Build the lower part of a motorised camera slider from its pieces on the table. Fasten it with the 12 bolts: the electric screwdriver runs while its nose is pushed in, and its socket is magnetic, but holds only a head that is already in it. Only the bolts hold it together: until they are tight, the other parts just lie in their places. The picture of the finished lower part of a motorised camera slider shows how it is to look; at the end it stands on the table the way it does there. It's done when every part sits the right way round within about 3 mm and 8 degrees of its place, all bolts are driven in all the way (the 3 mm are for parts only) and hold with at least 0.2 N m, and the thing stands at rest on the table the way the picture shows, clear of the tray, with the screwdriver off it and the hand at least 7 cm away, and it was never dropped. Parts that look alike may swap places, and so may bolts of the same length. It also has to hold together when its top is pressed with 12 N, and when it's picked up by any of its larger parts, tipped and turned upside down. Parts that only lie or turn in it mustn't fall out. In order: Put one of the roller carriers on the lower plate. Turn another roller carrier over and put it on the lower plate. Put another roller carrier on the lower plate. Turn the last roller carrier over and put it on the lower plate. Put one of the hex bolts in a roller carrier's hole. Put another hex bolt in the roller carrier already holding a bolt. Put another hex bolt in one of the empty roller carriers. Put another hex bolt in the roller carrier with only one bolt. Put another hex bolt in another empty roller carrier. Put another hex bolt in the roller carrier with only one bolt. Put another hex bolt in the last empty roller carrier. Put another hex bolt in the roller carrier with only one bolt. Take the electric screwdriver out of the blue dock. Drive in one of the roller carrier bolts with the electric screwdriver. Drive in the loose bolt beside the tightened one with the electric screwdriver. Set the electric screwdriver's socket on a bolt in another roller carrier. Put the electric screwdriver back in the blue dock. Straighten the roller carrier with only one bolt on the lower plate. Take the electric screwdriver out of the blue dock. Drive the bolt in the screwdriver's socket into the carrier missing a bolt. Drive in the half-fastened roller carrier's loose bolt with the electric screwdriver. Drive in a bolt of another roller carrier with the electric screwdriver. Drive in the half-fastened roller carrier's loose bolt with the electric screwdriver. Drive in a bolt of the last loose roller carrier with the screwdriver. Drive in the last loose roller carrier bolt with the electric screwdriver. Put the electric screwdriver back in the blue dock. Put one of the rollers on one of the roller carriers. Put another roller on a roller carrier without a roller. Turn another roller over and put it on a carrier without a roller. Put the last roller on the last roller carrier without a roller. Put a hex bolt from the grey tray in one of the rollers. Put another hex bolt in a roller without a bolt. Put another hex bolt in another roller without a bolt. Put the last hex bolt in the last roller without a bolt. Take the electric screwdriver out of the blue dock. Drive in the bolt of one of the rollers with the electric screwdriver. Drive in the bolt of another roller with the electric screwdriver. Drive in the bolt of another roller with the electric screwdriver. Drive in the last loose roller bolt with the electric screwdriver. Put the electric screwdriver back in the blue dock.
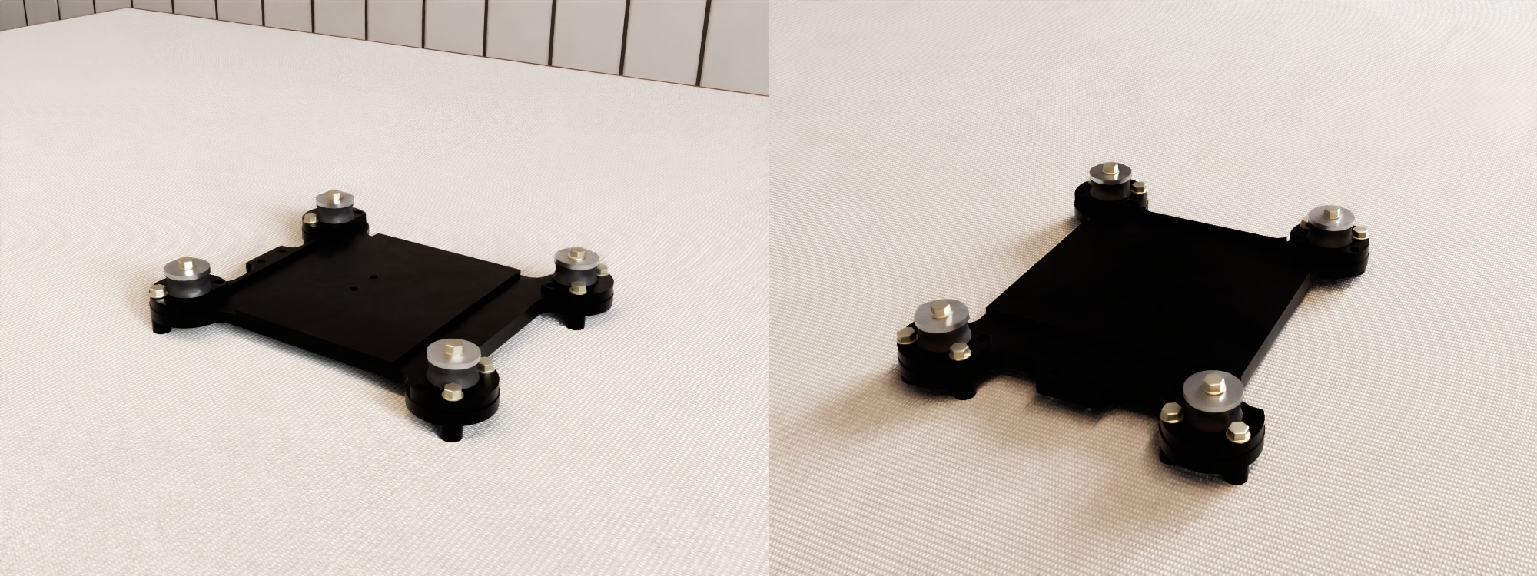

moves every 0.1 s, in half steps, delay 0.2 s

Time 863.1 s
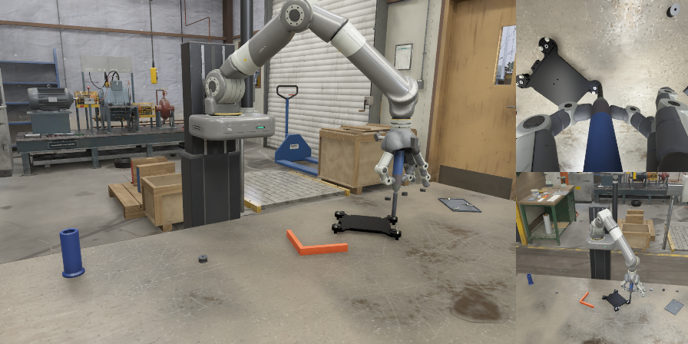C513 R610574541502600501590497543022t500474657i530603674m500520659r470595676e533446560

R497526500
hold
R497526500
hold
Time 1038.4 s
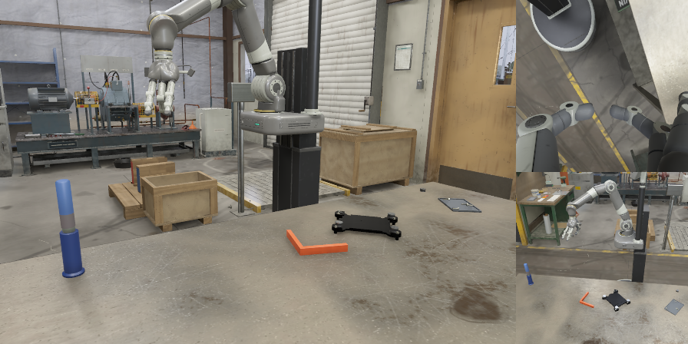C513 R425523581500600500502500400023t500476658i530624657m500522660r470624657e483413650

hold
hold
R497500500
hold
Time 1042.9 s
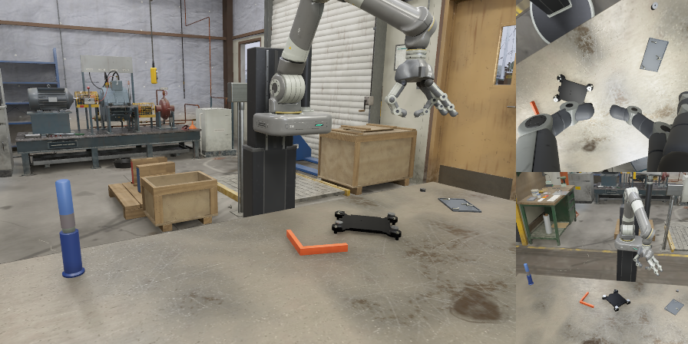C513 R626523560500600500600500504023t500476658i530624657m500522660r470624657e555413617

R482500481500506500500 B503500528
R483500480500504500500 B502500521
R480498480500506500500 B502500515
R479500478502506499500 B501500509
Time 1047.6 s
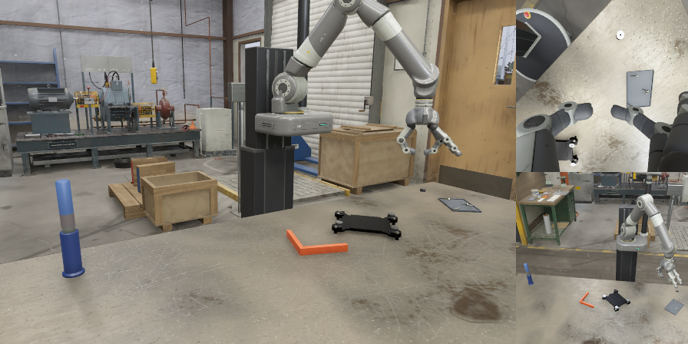C513 R653563602502600500597498474027t500474658i530625657m500524660r470624657e584424619

R537560566499514498500
R539558564500514497500
R539558564500512497500
R535556560500512497500
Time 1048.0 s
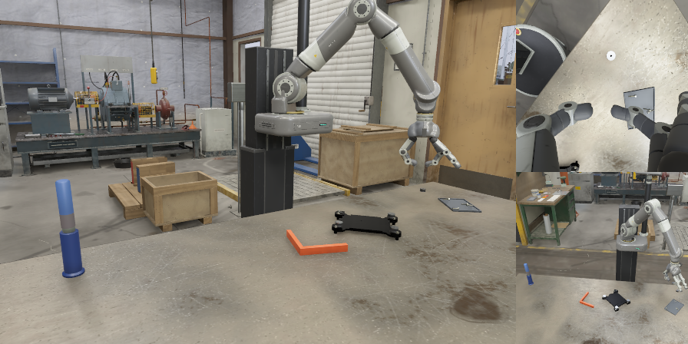C513 R663579618502600499592498462027t500474658i530625657m500524660r470624657e600435626

R532552557499512496500
R525540545499508498500
R516524528499504498500
R509512514500502497500
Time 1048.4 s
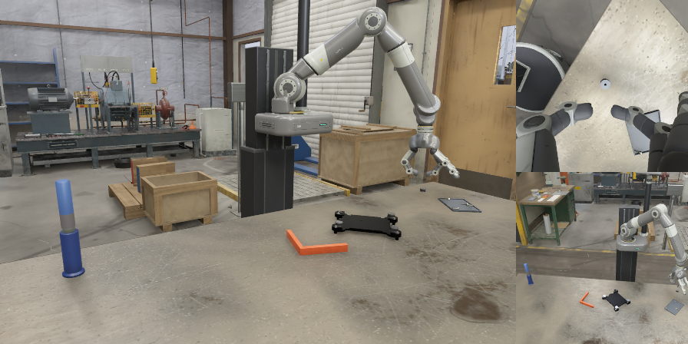C513 R671591631503600498588496453027t500474658i530625657m500524660r470624657e610444634

hold
hold
R500498500500500500500
hold
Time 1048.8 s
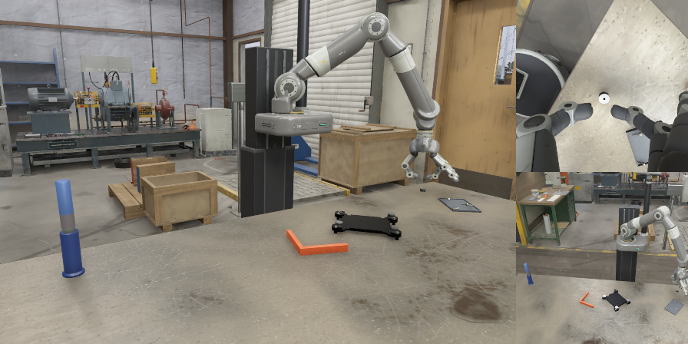C513 R673593634504600498588496452027t500474658i530625657m500524660r470624657e611445636

hold
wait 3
R499502498
R500512497
R503522495
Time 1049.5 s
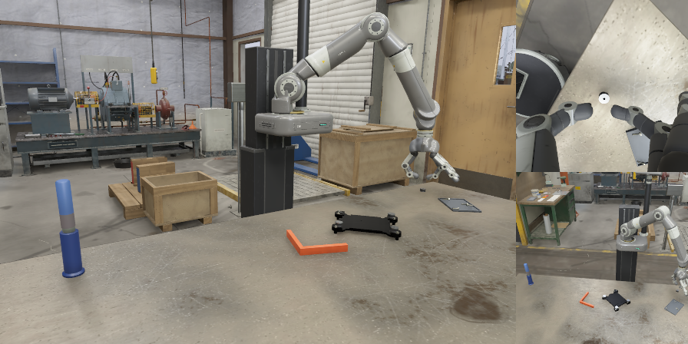C513 R673593634504600498588496452027t500474658i530625657m500524660r470624657e611445636

R506530492
R506532492
R505526496
R502522499
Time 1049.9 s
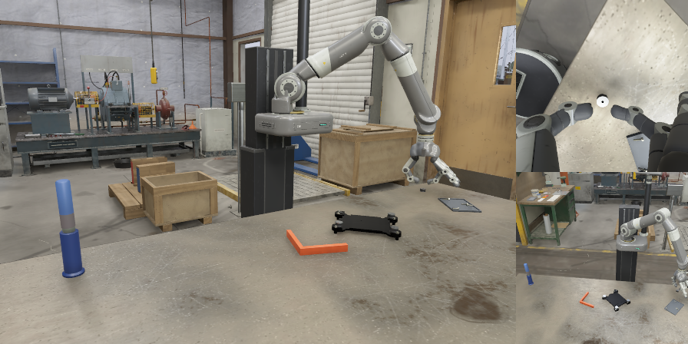C513 R674600632503600498588496452027t500474658i530625657m500524660r470624657e614450635

R500516500
R500514500
hold
hold
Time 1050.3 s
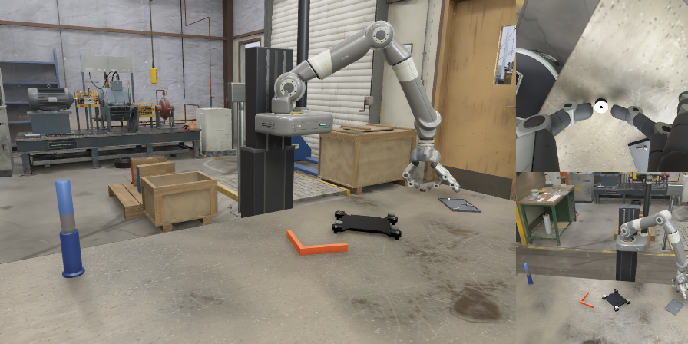C513 R674604632503600498588496452027t500474658i530625657m500524660r470624657e616453634

Rt500505500m500495500
Rt500506500m500489500
Rm500495500
Rt500504500m500494500
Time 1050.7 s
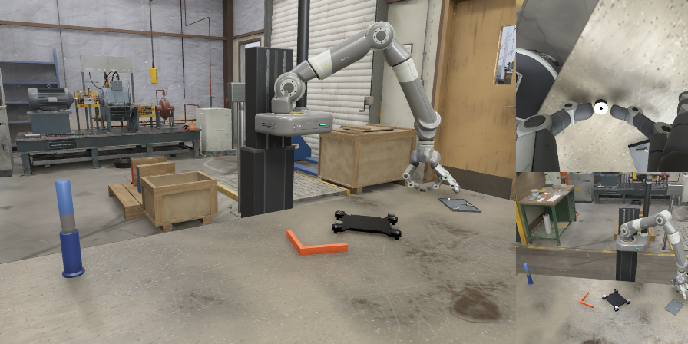C513 R674604632504600498588496452024t500475658i530625657m500522660r470624657e616453634

Rt500499499m500498499
Rt500500499i500495504m500496498r500495504
Rt500500498i500493506r500493505
Rt500502499i500493506m500496498r500493506
Ri500492506r500494504
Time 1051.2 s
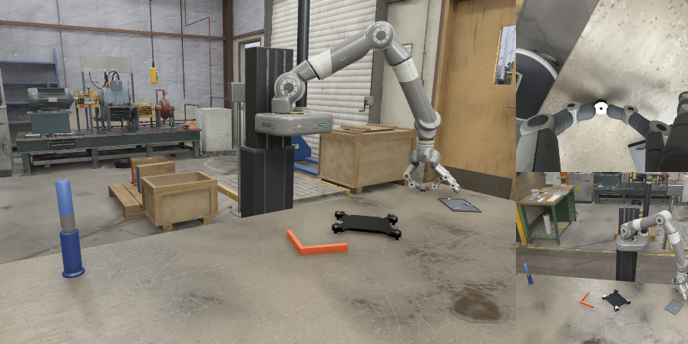C513 R674604632504600498588496452015t500478658i530622659m500516660r470622659e616453634

Ri500492506r500495504
Ri500493505r500494504
Ri500494504r500496503
Rr500496503
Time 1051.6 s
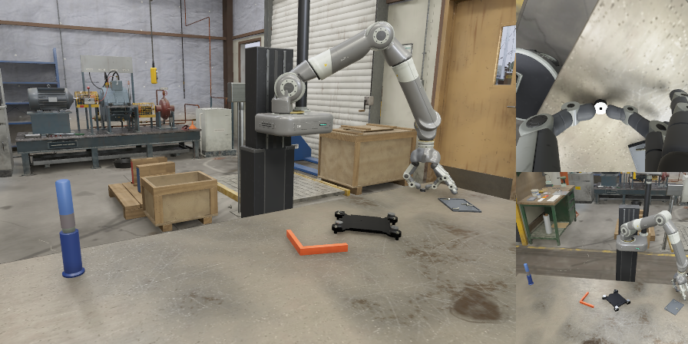C513 R674604632504600498588496452015t500478658i530613666m500516660r470615664e616453634

R499494498r500496503
R499480498
R492466494500508500500
R476456484500522500500
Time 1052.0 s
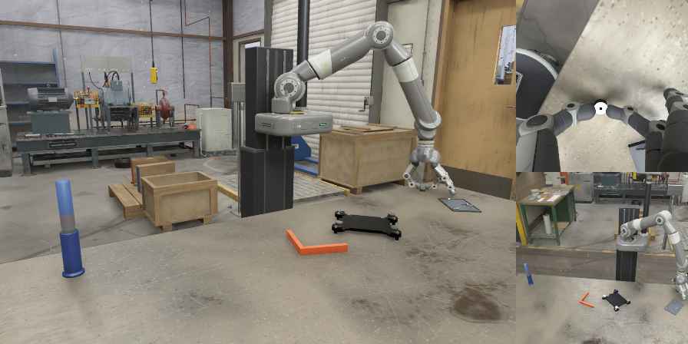C513 R674603632504600498588496452015t500478658i530609669m500516660r470610668e615451634

R460454471500536500500r500499501
R446460461500546500500
R443468457501552502500
R443470457501554502500
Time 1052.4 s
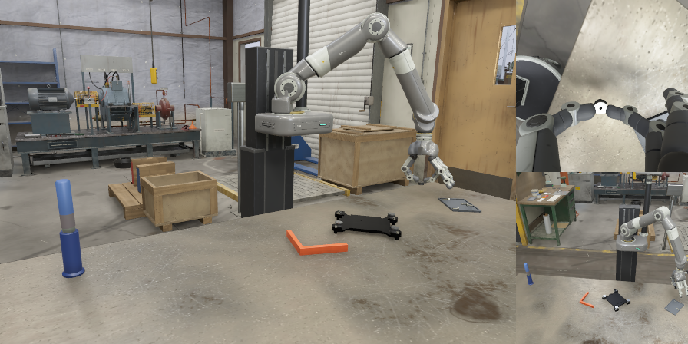C513 R668593627504600497576495435015t500478658i530609669m500516660r470608669e608441635

R441472455501552502500
R439476455501552502500
R439480455500554503500
R441484455500554503500
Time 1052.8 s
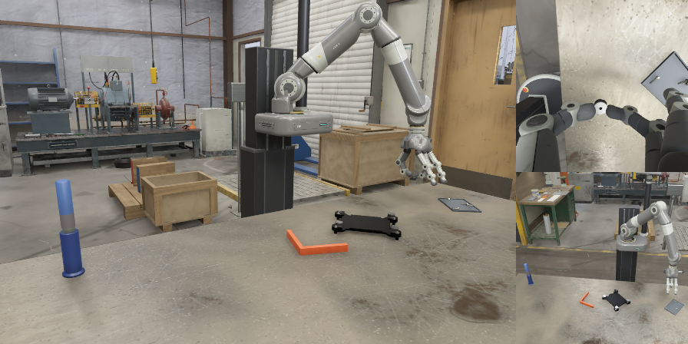C513 R654587618502600497544496410015t500478658i530609669m500516660r470608670e601433634

R441490455501552502500
R440492454501552502500
R440496454500552500500
R441498455500552500500
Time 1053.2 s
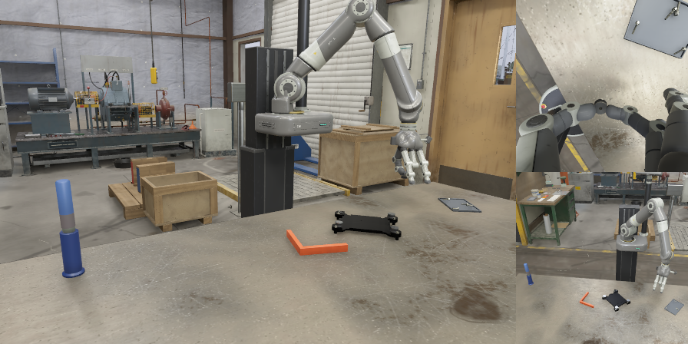C513 R641584608500600497503497400015t500478658i530609669m500516660r470608670e596429632

R439500455501554502500
R440500454501552502500
R441500455500552500500
R440500454500552500500m500497499
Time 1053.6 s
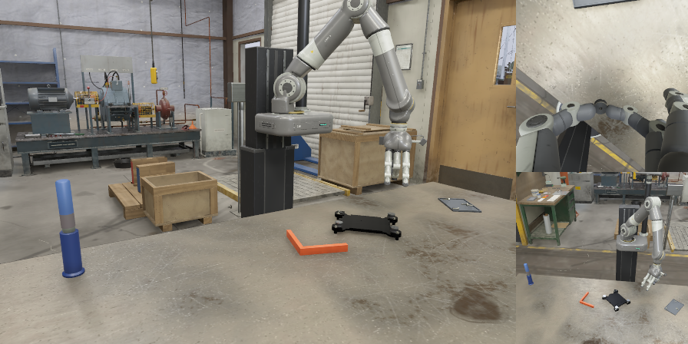C513 R627584597499600498462498408015t500478658i530609669m500516660r470608670e592427628

R440500454500552500500
R440500454500552500500
R440502457500554500500m500496499
R440502457500554500500
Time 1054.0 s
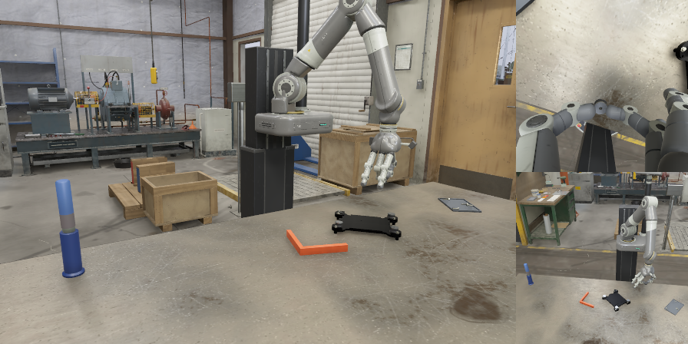C513 R613584587499600499428499431015t500478658i530609669m500516660r470608670e588425623

R440504454498552501500
R443506454500552500500t500503499
R441508455500552500500
R439510455500552500500
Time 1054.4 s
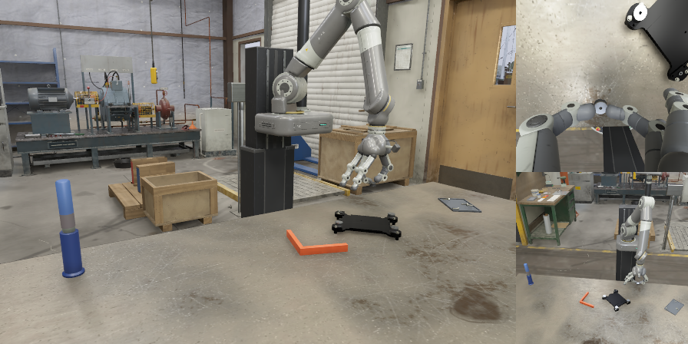C513 R602584579499600499408499461015t500478658i530609669m500516661r470608670e586426618

R440512454500552500500
R441512455500554500500
R441514455497552500500m500496498
R443514457497550500500
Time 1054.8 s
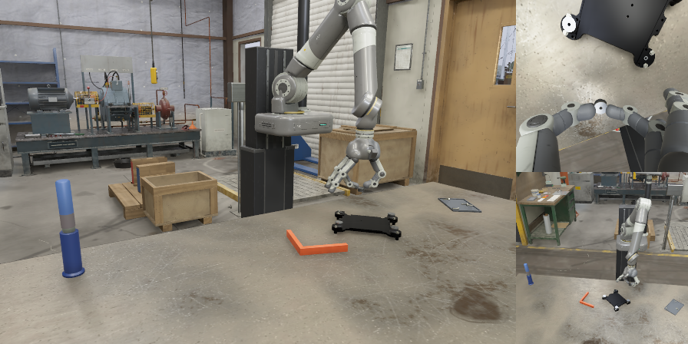C513 R588586569499600500400499501015t500478658i530609669m500516661r470608670e584428610

R452510465500542500500
R467506476500528500500
R484502487500514500500
R493500495498506501500
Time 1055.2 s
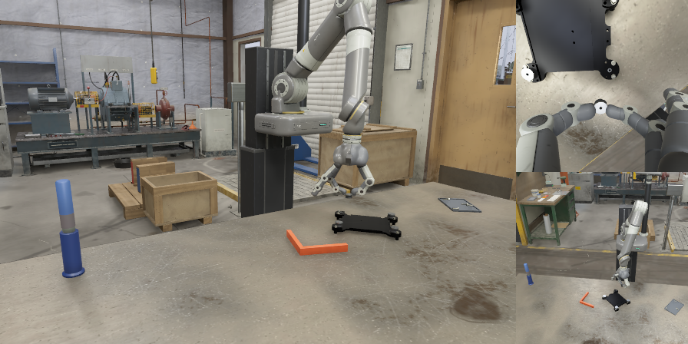C513 R576589560499600500408500539015t500478658i530609669m500516661r470608670e582431602

hold
hold
hold
Rt500502499
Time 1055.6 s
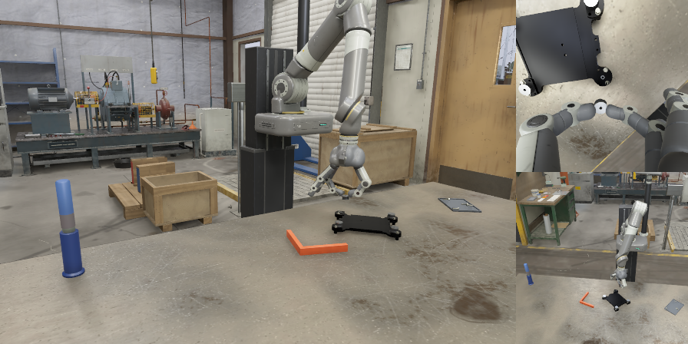C513 R574590558499600499411500545015t500478658i530609669m500516661r470608670e582432601

R501500502502500499500
hold
hold
hold
hold
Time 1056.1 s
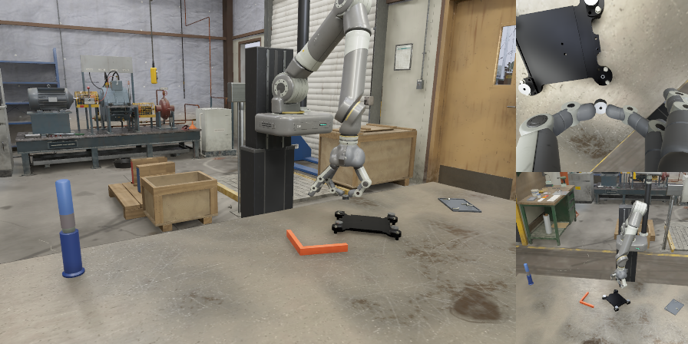C513 R574590558500600500411500545015t500478658i530609669m500516661r470608670e581432601

hold
R499502498
R494506490
R486510478501502502500
R483514467503506503500
R482518463503506503500
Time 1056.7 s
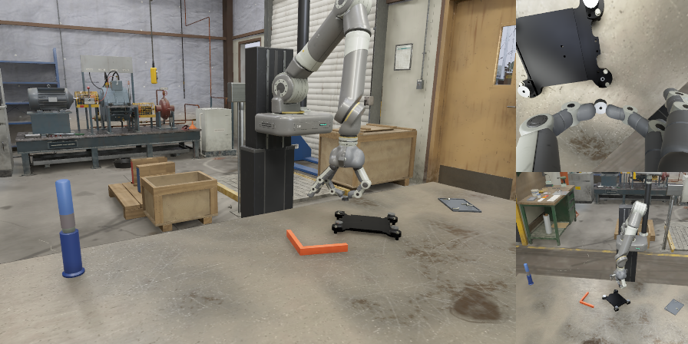C513 R573591556499600500411499545015t500478658i530609669m500516661r470608670e581432599

R485522470503504503500
R488522479
R492520488500502503500
R499516496
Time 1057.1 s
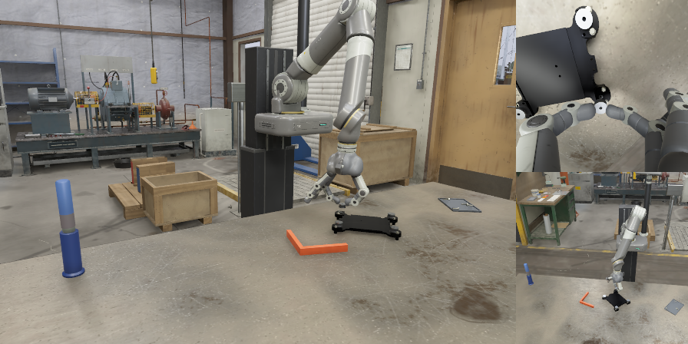C513 R569596549497600503413496549015t500478658i530609669m500516661r470608670e584439592

R501510502
R500506500
R500504500
R500504500m500496498
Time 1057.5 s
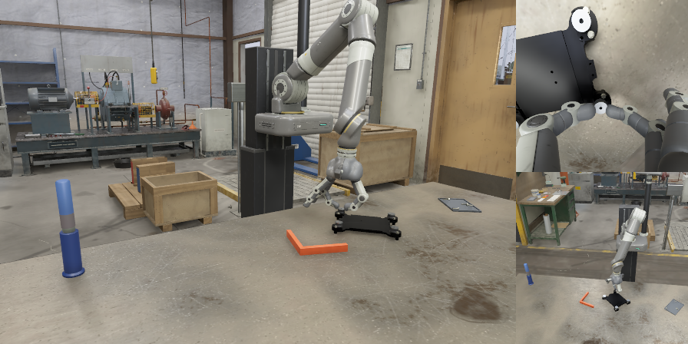C513 R569598549496600503413495549015t500478658i530609669m500516660r470608670e585442591

R500502500
hold
hold
hold
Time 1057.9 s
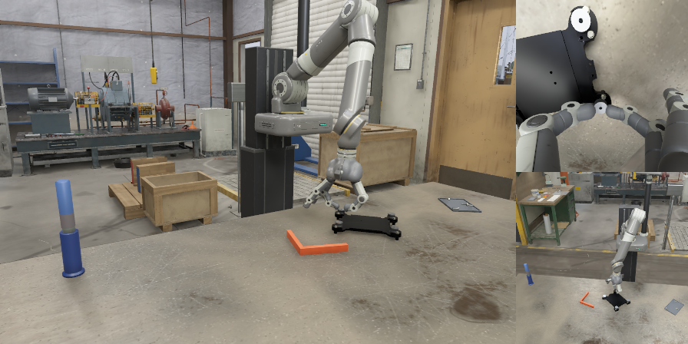C513 R569599549496600502413495549015t500478658i530609669m500516660r470608670e585442591

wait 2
Rt500502499m500497498
Rt500501500m500499500
Rt500499500m500501500
Rt500497500m500503500
Rt500496500m500504500
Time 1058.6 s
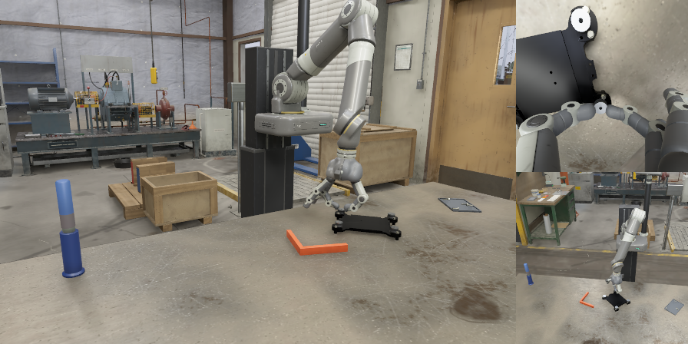C513 R569599549496600502413495549015t500478658i530609669m500516660r470608670e585442591

Ri500504498m500506500r500504497
Rt500499500i500510493r500510493
Ri500512491r500513491
Ri500510492r500512491
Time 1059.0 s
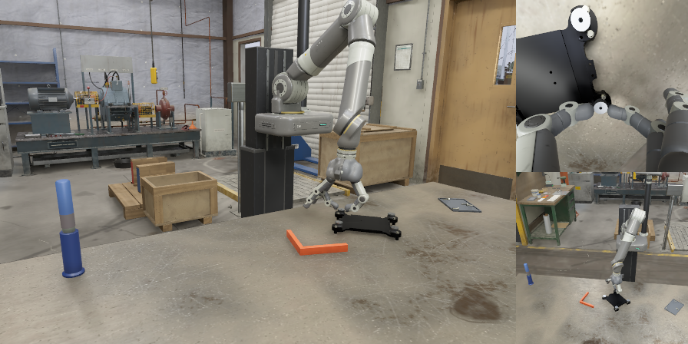C513 R569599549496600502413495549022t500475658i530610669m500520661r470608669e585442591

Ri500507494r500507494
Ri500504496r500503497
Ri500503498r500504496
Rr500505496
